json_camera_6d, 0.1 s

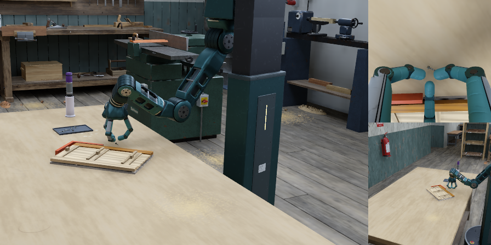R -270 71 1941, -3 97 26, 67 21 -71, 18, tips 0 -17 137, 15 9 136, -15 8 136. Base. Camera 593, 3 -97 -26
{"arm": {"position": [-0.270, 0.071, 1.941], "rotation": [0.742, -0.149, 0.653, 0.669, 0.213, -0.712], "gripper": 0.018, "thumb": [0.000, -0.017, 0.137], "index": [0.015, 0.009, 0.136], "middle": [-0.015, 0.008, 0.136]}, "base": [0.000, 0.000, 0.000]}

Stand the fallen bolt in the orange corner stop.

{"arm": {"position": [-0.270, 0.086, 1.951], "rotation": [0.753, -0.146, 0.642, 0.657, 0.215, -0.722], "gripper": 0.018, "thumb": [0.000, -0.017, 0.137], "index": [0.015, 0.008, 0.137], "middle": [-0.016, 0.008, 0.136]}, "base": [0.000, 0.000, 0.000]}
